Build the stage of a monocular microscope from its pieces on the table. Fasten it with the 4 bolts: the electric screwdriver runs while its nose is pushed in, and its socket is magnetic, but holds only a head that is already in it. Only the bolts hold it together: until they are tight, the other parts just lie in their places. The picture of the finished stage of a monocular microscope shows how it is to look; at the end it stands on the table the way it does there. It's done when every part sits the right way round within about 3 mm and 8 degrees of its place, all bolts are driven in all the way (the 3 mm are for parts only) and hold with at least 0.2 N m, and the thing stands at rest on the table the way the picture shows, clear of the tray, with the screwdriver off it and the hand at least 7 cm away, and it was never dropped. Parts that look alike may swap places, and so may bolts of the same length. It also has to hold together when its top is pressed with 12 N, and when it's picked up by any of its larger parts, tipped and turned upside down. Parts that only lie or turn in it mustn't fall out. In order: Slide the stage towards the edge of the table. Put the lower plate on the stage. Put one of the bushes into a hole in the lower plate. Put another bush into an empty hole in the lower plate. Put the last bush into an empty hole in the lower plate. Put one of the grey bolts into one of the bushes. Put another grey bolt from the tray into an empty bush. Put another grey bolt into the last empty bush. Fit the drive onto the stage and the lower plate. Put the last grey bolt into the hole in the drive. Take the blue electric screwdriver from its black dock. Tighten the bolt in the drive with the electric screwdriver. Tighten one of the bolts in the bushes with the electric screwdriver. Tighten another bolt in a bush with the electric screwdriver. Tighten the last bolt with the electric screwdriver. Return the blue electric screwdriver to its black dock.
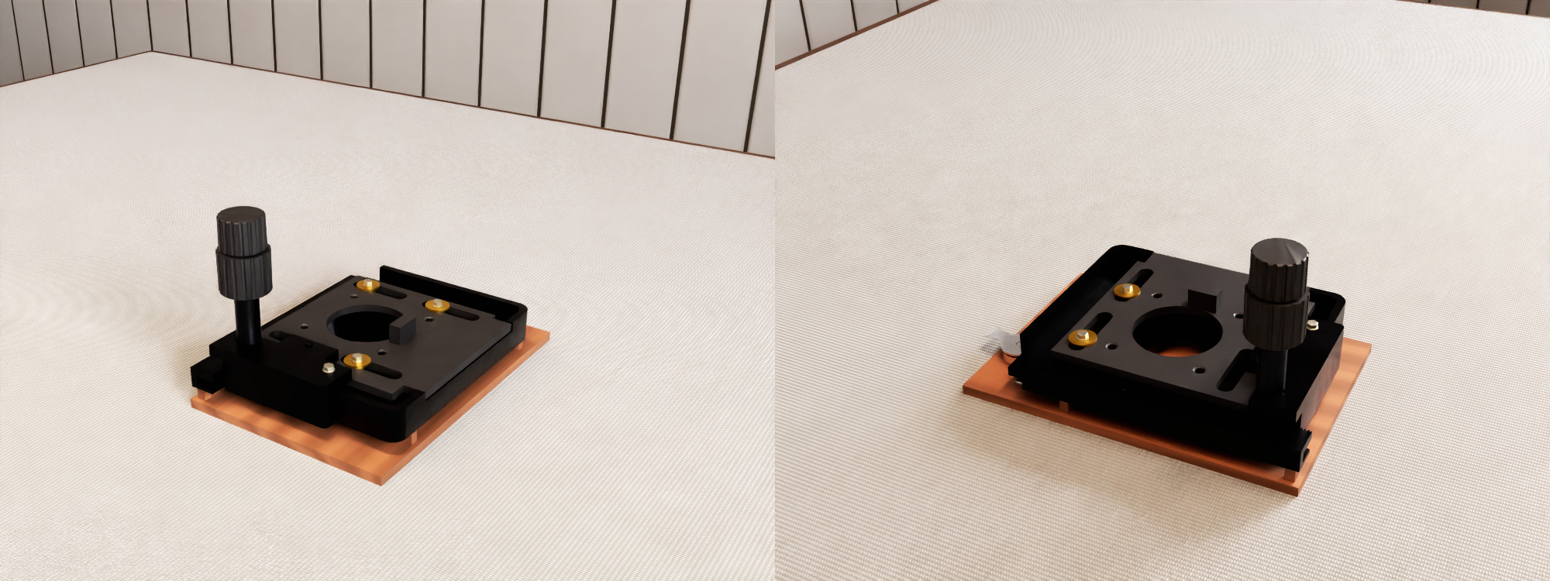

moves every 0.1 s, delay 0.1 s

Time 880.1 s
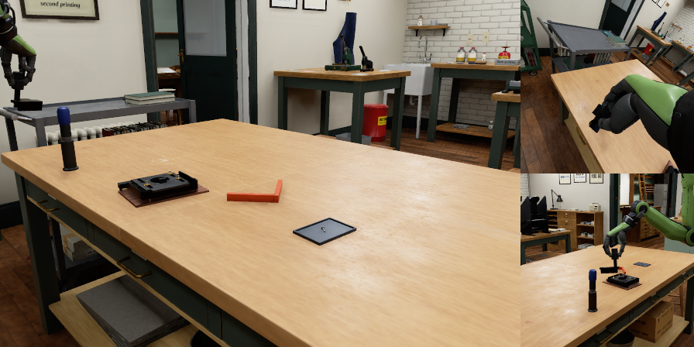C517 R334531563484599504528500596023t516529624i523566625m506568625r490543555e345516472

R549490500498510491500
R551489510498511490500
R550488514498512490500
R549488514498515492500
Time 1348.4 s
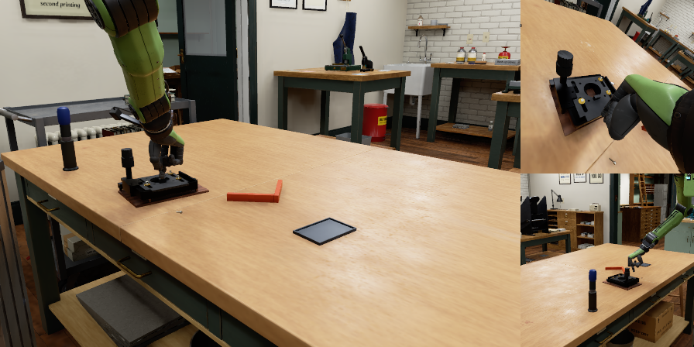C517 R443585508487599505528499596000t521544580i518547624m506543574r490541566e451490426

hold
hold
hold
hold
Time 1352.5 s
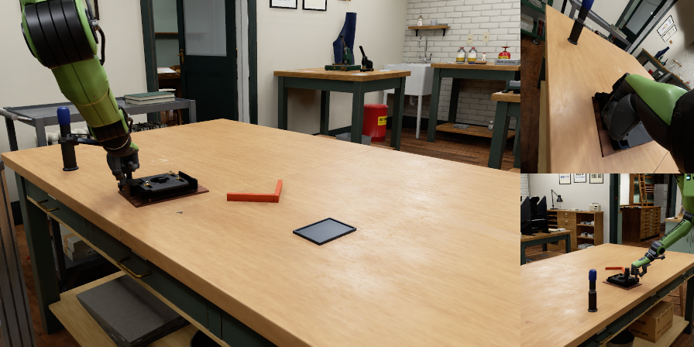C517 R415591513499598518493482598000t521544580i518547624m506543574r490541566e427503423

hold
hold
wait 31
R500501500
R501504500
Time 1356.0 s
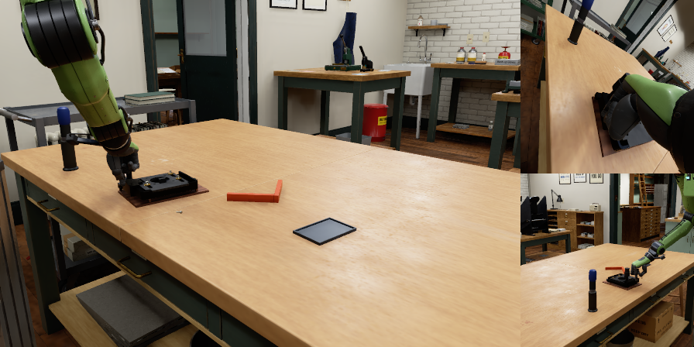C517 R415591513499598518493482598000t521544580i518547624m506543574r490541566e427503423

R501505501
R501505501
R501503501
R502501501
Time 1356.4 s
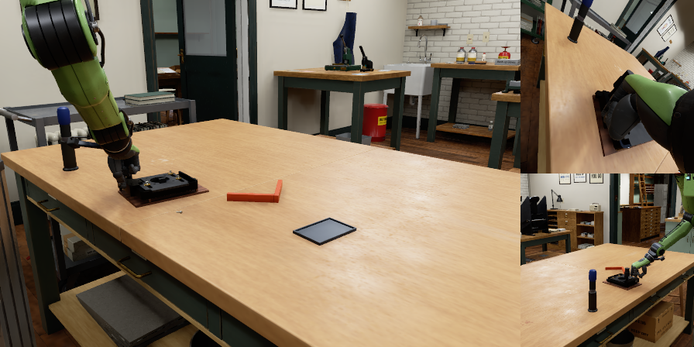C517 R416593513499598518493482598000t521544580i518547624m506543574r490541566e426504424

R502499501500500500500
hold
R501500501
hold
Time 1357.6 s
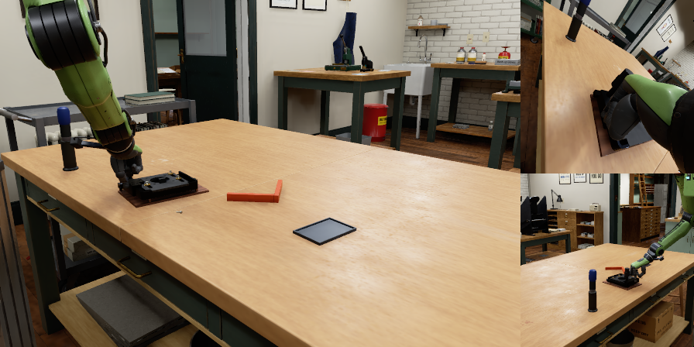C517 R417593514499598518493482598000t521544580i518546624m506543574r490541566e427504425

Ri499503501
hold
Ri499503501
hold
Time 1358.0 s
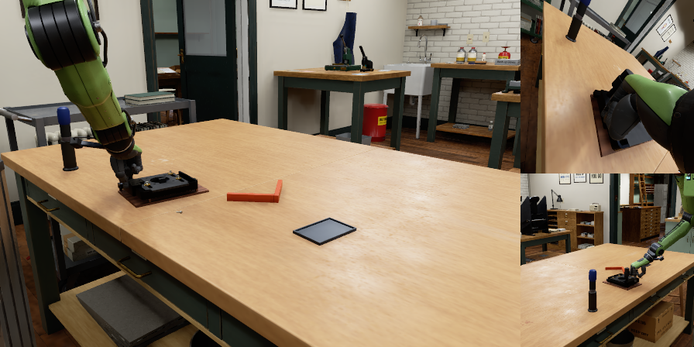C517 R417593514499598518493482598000t521544580i517547624m506543574r490541566e427504425

Ri499503501
Ri499504501
hold
hold
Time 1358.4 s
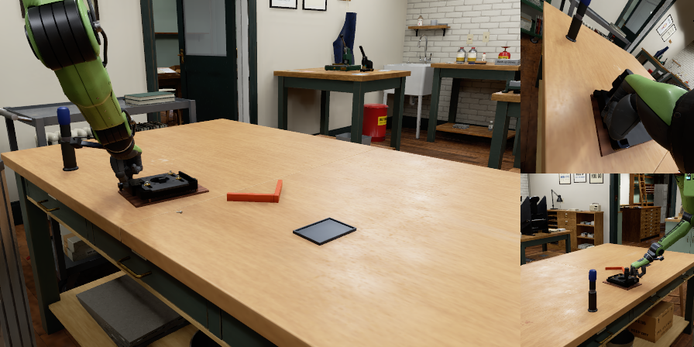C517 R417593514499598518493482598000t521544580i517547624m506543574r490541566e427504425

Ri499504501
Ri499505502
hold
hold
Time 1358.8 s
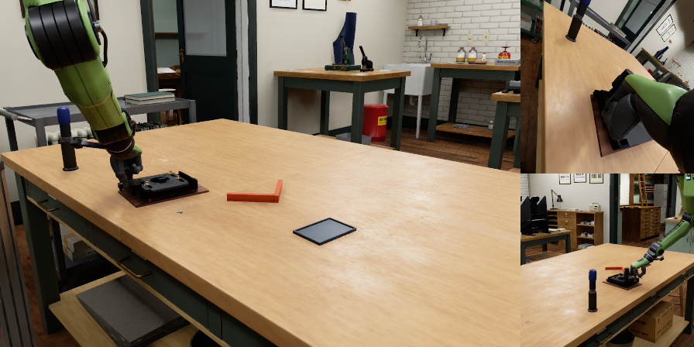C517 R417593514499598518493482598000t521544580i517547624m506543574r490541566e427504425

Ri499504501
Ri499505501
Ri499505502
Ri498508502
Ri498508503
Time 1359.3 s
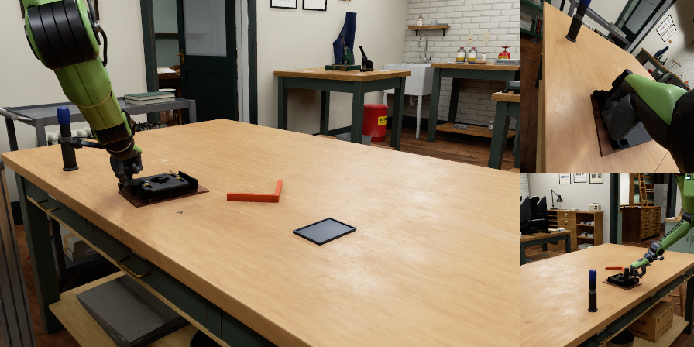C517 R417593514499598518493482598000t521544580i517548624m506543574r490541566e427504425

Ri499507502
Ri498508503
Ri499506502
Ri499505502
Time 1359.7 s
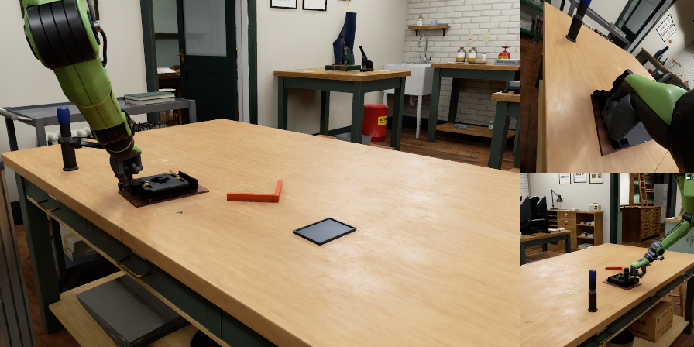C517 R417593514499598518493482598000t521544580i517549625m506543574r490541566e427504425

Ri499502500
hold
Ri499504501
Ri499507502
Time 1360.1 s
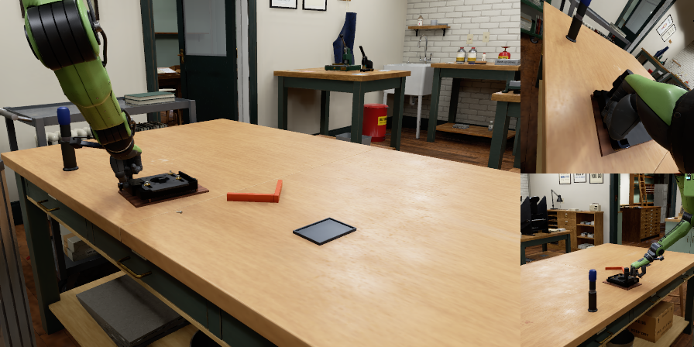C517 R417593514499598518493482598000t521544580i517548624m506543574r490541566e427504425

Ri499503501
Ri499507502
Ri499502501
Ri499507502
Ri500501500
Ri499503501
Ri500498500
R500500500i499502501
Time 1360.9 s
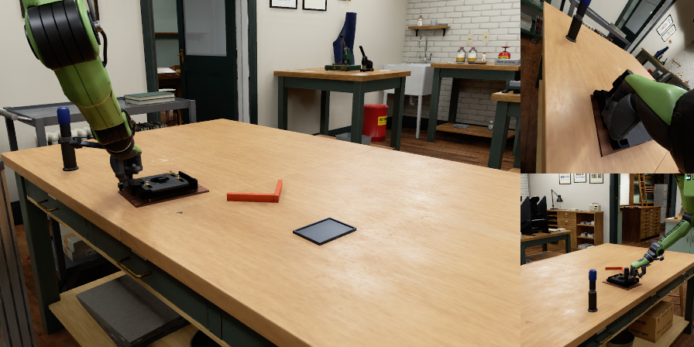C517 R417593514499598518493482598000t521544580i517548624m506543574r490541566e427504425

R498500499i500498499
R496496498500499500500i501497498
R494486497i500501500
R494477496500498500500i499504502
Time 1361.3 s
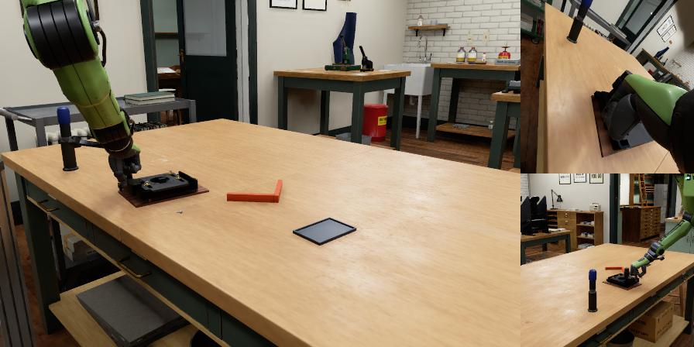C517 R416591514499598518492482598000t521543580i518544623m506543574r490541566e427503423

R494473496500498500500
R496473497i500502501
R498476499500499500500i500501500
R499478499500498500500
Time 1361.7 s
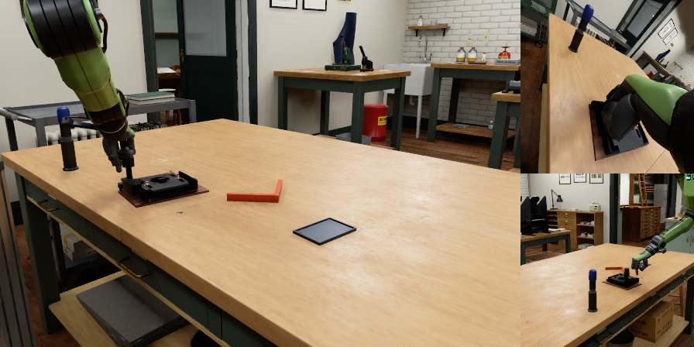C517 R414580512499598518490482598000t521544580i517548624m506543574r490541566e431499419

R499478499
R500479499500499500500
R500483500500499500500
R501488500500499500500
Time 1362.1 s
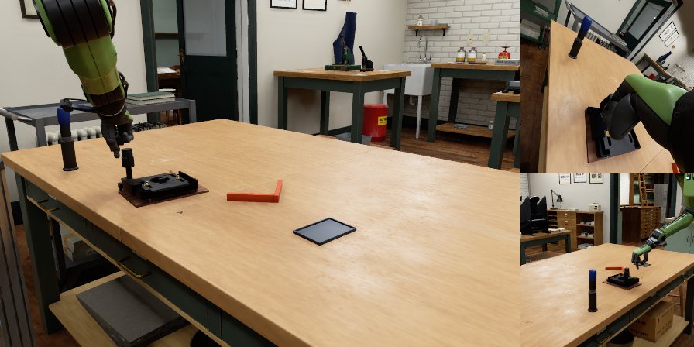C517 R414571512498598517488482598000t521544580i517548624m506543574r490541566e436495417

R501492500
R500496500
hold
R500500500
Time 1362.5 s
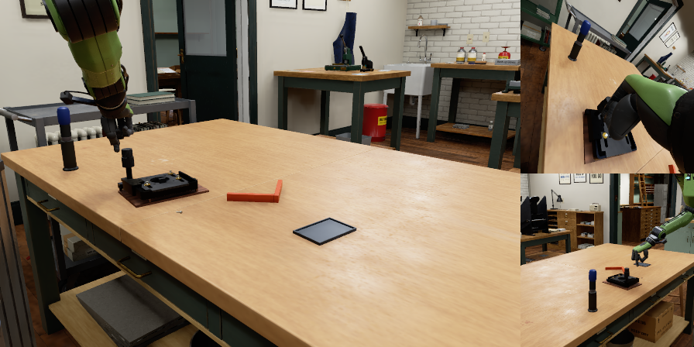C517 R414569512498598517488483598000t521544580i517548624m506543574r490541566e438494417

hold
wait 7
Rt500501509i499510503
Rt498492529i497526504
Rt496467542i498546501
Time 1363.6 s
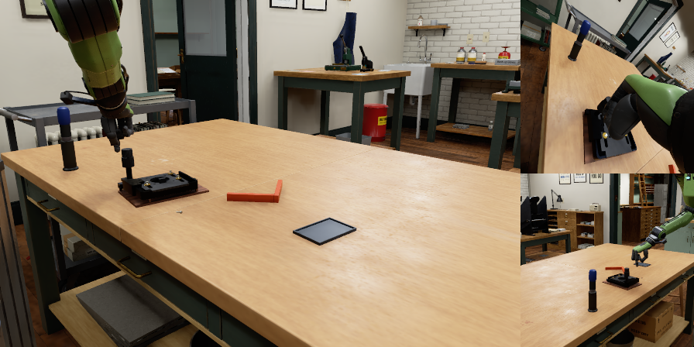C517 R414569512498598517488483598000t520544591i516559627m506543574r490541566e438494417

Rt495450533i499544497
Rt496452514i500526497
Rt499475502i501512498
Rt499489498
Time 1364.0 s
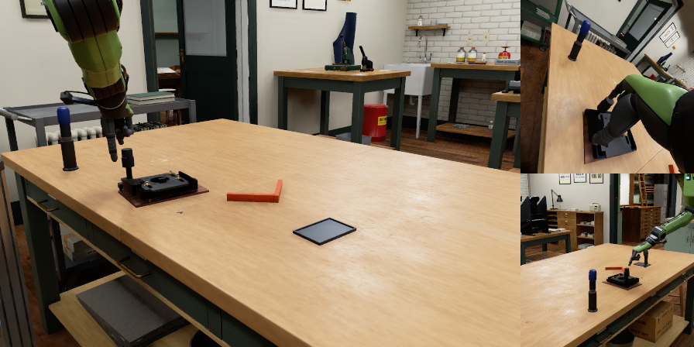C517 R414569512498598517488483598065t515492624i515600625m506543574r490541566e438494417

Rt500496499i500504499
Ri500503499
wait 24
Rt500513501i500492501
Rt500516500i500488501
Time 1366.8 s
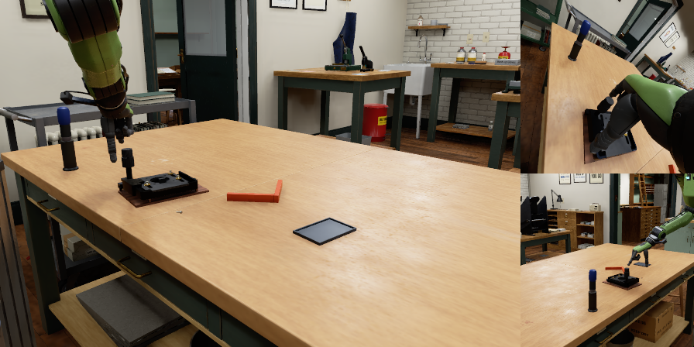C517 R414569512498598517488483598070t515488623i515604624m506543574r490541566e438494417

Rt500515497i500488501
Rt500511491i500493499
Rt501512484i500492489
Rt501510486i500490485
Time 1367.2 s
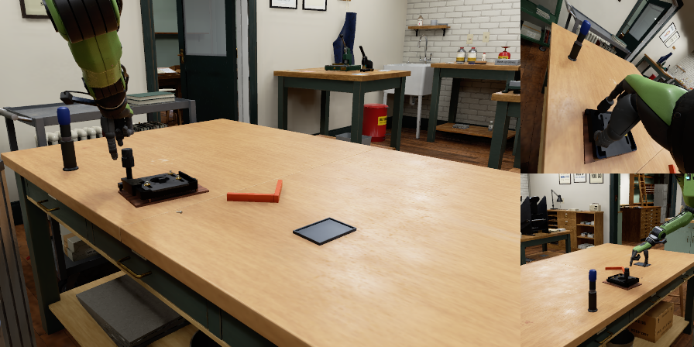C517 R414569512498598517488483598040t516510616i515587624m506543574r490541566e438494417

Rt501512491i501490484
Rt500511497i501491491
Rt501512499i501490496
Rt501509500i501491499
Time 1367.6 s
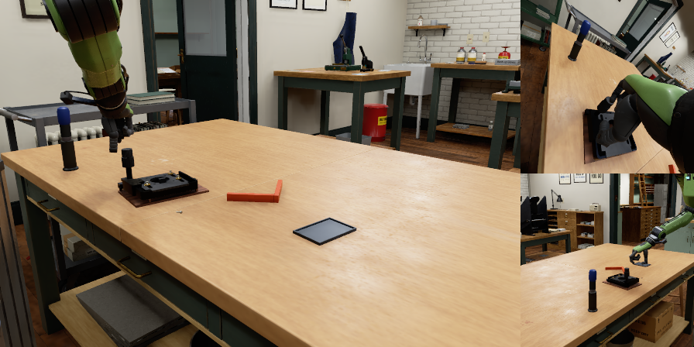C517 R414569512498598517488483598022t517523607i516575608m506543574r490541566e438494417

Ri502488500
Ri500495500
Rt500504500i500495500
Rt499496499i500498499r500500499
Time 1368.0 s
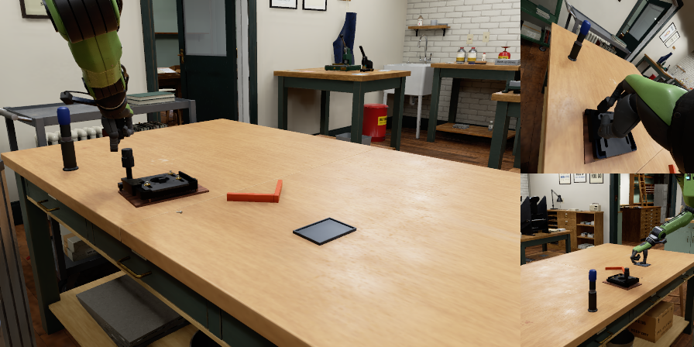C517 R414569512498598517488483598009t518530607i518564608m506543574r490541566e438494417

Ri500497499m500500499r500500498
Rt500496499i501497499m500500498
Rr500500498
Ri500498500m500500498
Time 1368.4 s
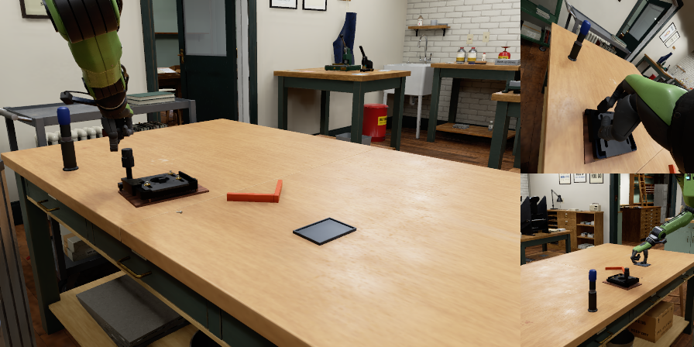C517 R414569512498598517488483598010t517527606i518561607m506543572r490541564e438494417

hold
hold
Ri500499500
hold
hold
Rt500501500
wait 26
R502500498499501500500
R507502493496502500500
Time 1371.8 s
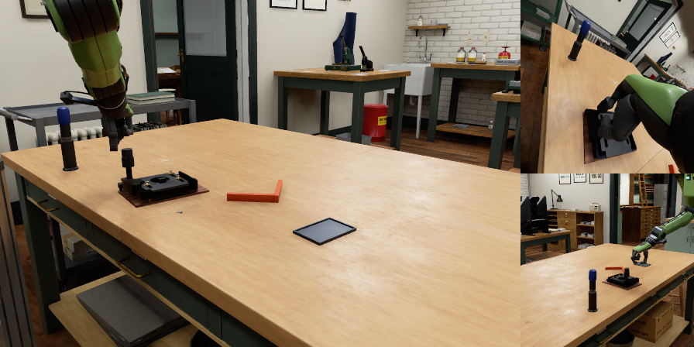C517 R415569512498599516488484598008t517528606i518560607m506543571r490541564e438493417

R515509488495503501500
R523520484497504503500
R529529482499504504500
R531532482500504504500
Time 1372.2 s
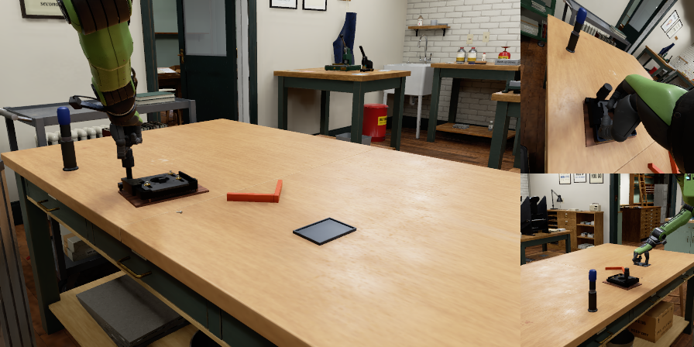C517 R423576505495599512493488599008t517528606i518560607m506543571r490541564e444490417

R533531482500505504500
R535529483499506504500
R536526485498509504500
R535523487495511503500
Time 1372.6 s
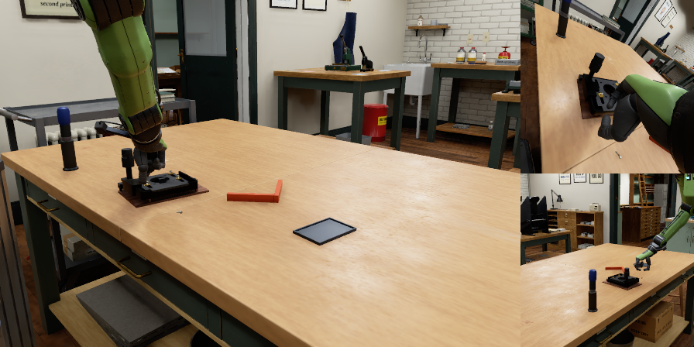C517 R440590497489599511506490599008t517528606i518560607m506543571r490541564e447489420

R533521489493513502500
R530519492492514501500
R527518493494513501500
R524517492497511502500
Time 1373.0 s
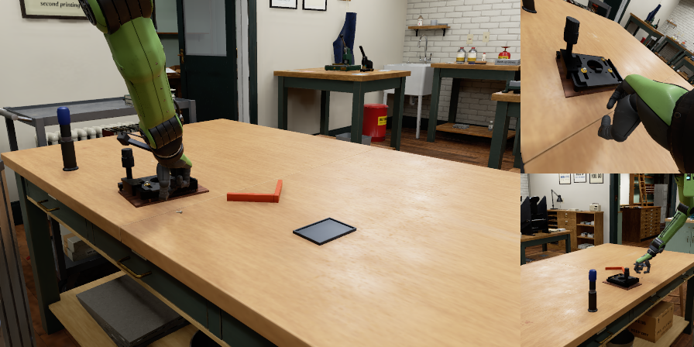C517 R452598493488599504525499597008t517528606i518560607m506543571r490541564e448491424

R518514492499508502500
R512509494500504501500
R506505497500502501500
R502502498500501500500
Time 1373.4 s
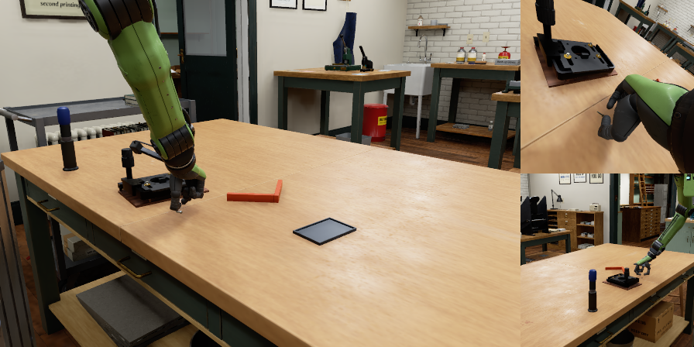C517 R457601490486599505531500595008t517528606i518560607m506543571r490541564e448493426

hold
R500500500
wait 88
Rt500502500i500499499
R498502501t500504499i500497498m500500498r500500497
R497504501m500500497
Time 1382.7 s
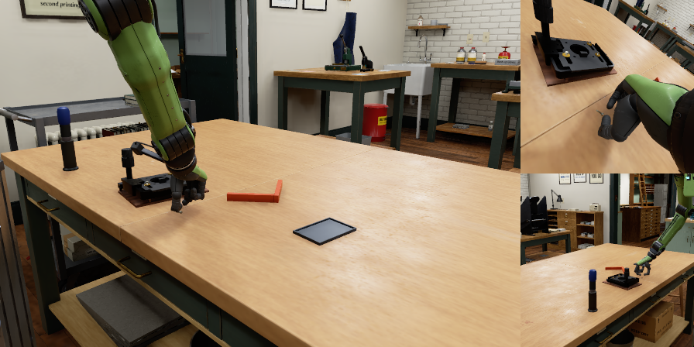C517 R456602491486599505531500595004t517531605i519558606m506543570r490541562e447493426

R497505501t500500501i499503501m500500502r500500503
R497504501t500501501i499504502m500500502
R496504500
R497504500500500499500m500500502
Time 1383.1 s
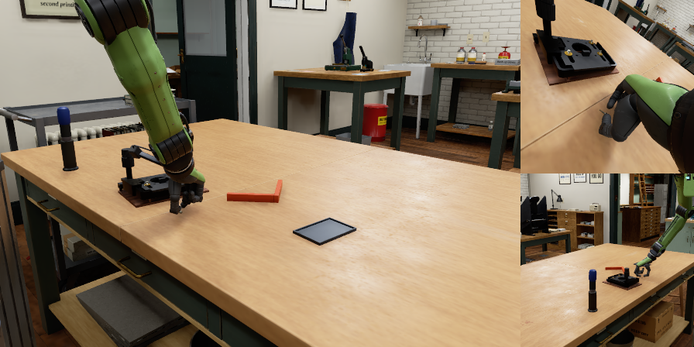C517 R455604491486599505531500595005t517533606i518561608m507543571r490541566e445495427

R498504500
R498504501m500500502
R498503501m500501502
hold
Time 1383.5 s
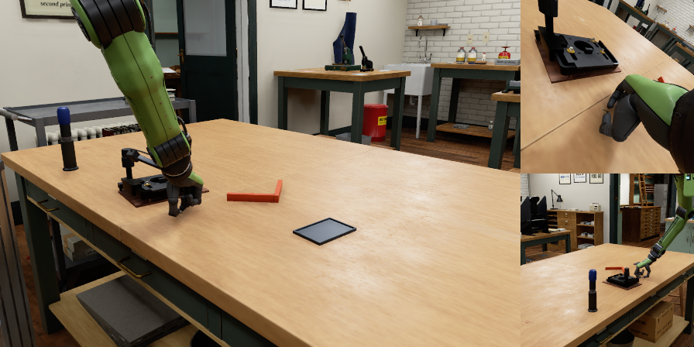C517 R454605491487599505531499595005t517533606i518562608m507543574r490541566e444496428

R500501500
hold
R500501500
R500501500
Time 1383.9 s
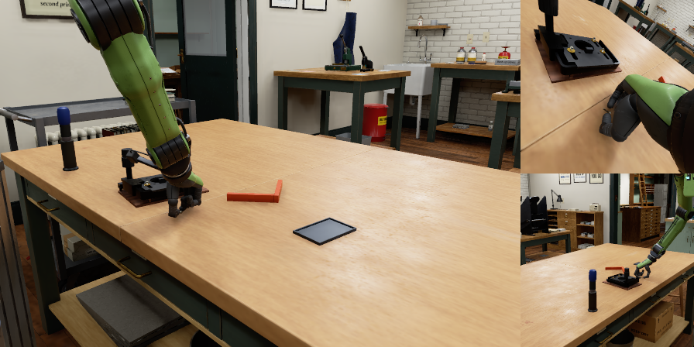C517 R454605491487599505531499595005t517533606i518562608m507544574r490541566e444497428

R500502500
hold
R500500500
Rt500499501
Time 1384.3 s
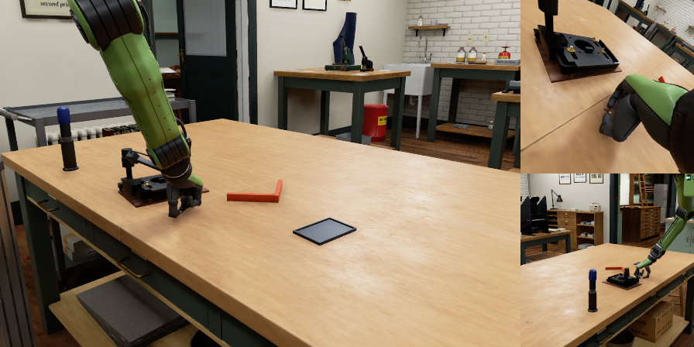C517 R454606491487599505531499595005t517533606i518561607m507544574r490541566e443497428

hold
hold
hold
hold
hold
Ri500501501
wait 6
Ri499500500
Rt500503499i500497499m500500499r500500499
R499501500499501500500t501505498i501495498m500500497r500500497
hold
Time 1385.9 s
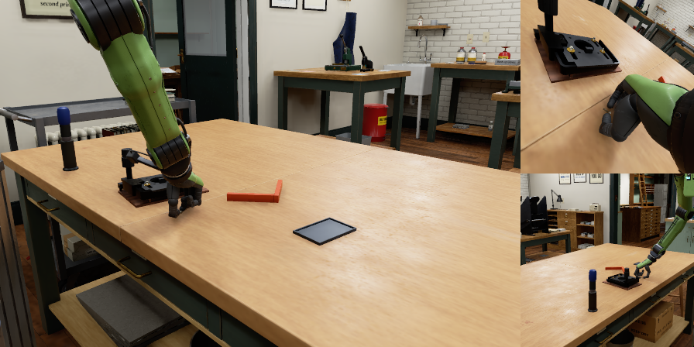C517 R454606491487599505531500595002t518535605i518559607m507544573r490541565e443497428

Rm500500497r500500497
Rt500502500i500498500m500500497r500500497
Ri500499500m500500497
R500500500t500502500i500498500m500500497r500500497
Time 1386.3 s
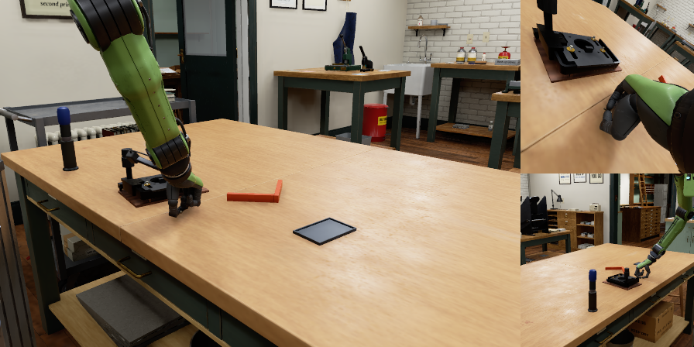C517 R454606491487599504532500595000t518538605i519556606m507544570r490541561e443497428

Ri500498500m500500497r500501497
Rt500502500i500498500m500500497
Rt500502500i501498500m500500497r500501497
Rt500503499m500500497r500501498
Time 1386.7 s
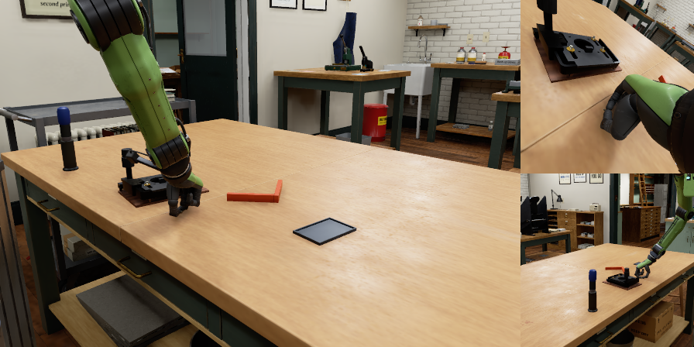C517 R454606491487599504532500595000t518540605i519554606m507544566r490542558e443497428

Ri500498499
Rm500501498r500501499
Ri500497499
hold
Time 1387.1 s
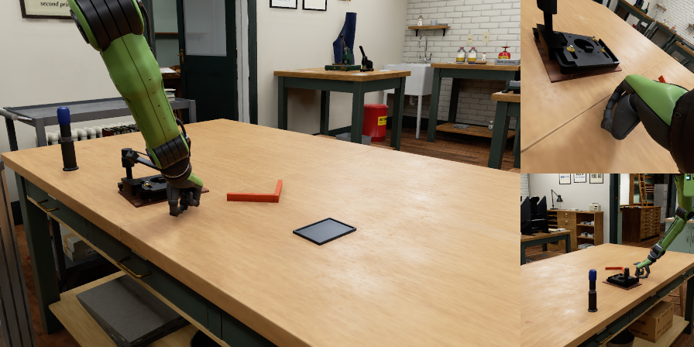C517 R454606491487599504532500595000t518540605i519554606m507544563r490543556e443497428

hold
Rt500503499
hold
hold
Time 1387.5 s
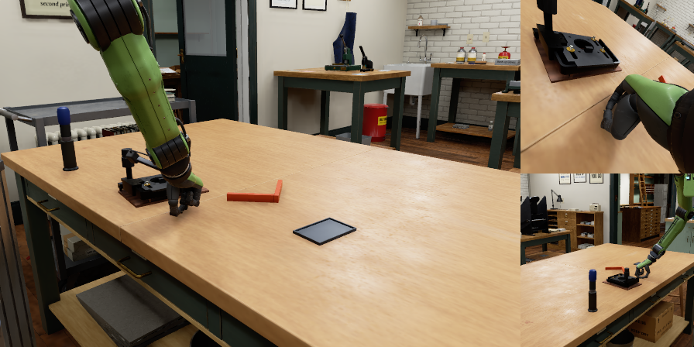C517 R454606491487599504532500595000t518540605i519553607m507545563r490543556e443497428

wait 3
Rt500502499i500498499
R500498500t500501500i500499500m500500501r500500501
R500496500500499500500m500500502r500499502
R500495500m500499503r500499503
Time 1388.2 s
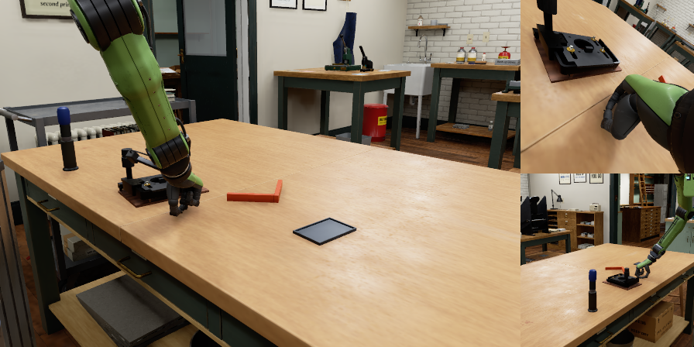C517 R454605491487599504532500595000t518540605i519554607m507545563r490543556e444496427

R500496500m500499504r500499503
Rm500499504r500499503
hold
Rt500500501m500500502r500499502
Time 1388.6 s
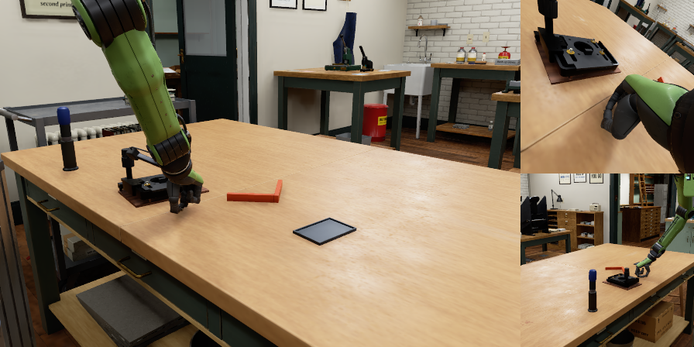C517 R454604491487599504531500595000t518540605i519554607m507543568r490541560e445495427

Rm500500502
Rr500500502
Rt500501500
hold
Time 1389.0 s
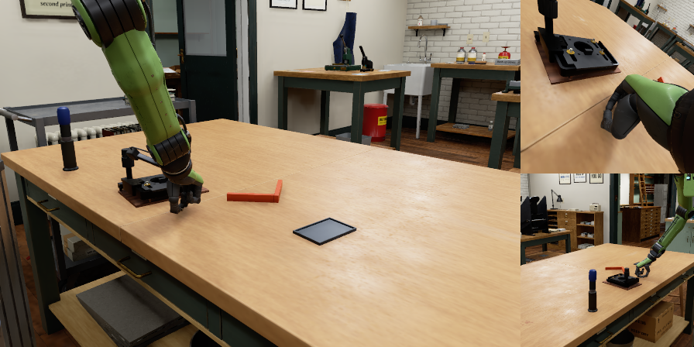C517 R454604491487599504531500595000t518540606i519554607m507543570r490541562e445495427

Rm499500501
Ri500499500
hold
hold
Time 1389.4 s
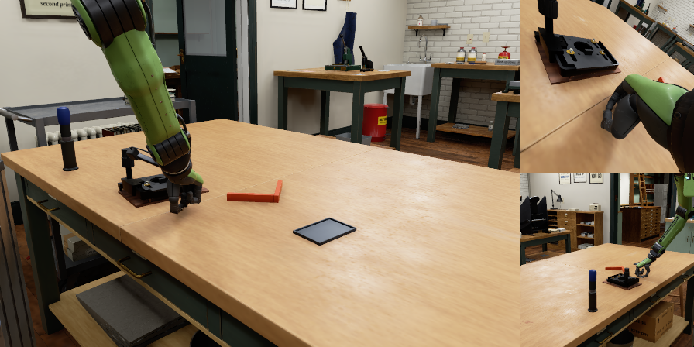C517 R454604491487599504531500595000t518540606i519554608m506543570r490541563e445495427

hold
hold
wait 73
Rt499500500
hold
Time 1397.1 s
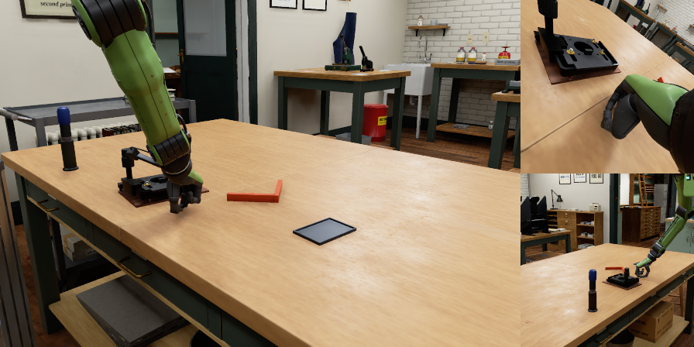C517 R454604491487599504531500595000t518540606i519554608m506543570r490541563e445495427

hold
hold
hold
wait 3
R500498500
